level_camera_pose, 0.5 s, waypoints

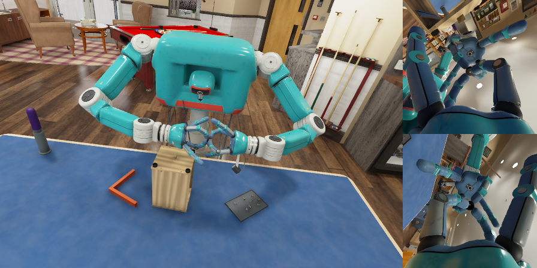R 66 418 600, 100 0 -8, -2 -97 -26, 12, tips 0 -12 111, 96 0 109, 0 13 112, -96 0 109. L 68 417 601, -100 0 8, -8 27 -96, 11, tips 0 13 111, 88 0 115, 0 -11 111, -88 0 114. Base. Camera 695, 6 55 83, 99 -11 0
R517604400600500492498403474012t500500500i500500500m500500500r500500500 L517604400400500508492527404011t500500500i500500500m500500500r500500500 B500500500

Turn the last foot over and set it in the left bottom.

R517604400600500492498403474000t500501498i496500504m500496497r504500503 L517604400400500508492527404000t500499499i501500500m500503498
